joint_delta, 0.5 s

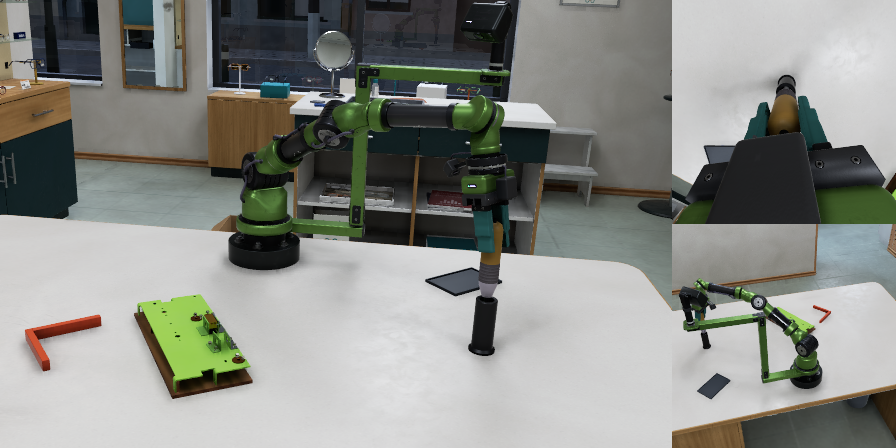R joints -38 58 48 35 -72 101 -19, 380 489 208, 13 18 -98, 79 -62 -1, 35. Camera 1586 345 612, -95 -10 -31, -12 99 4

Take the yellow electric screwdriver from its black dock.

R485455481444503567444465
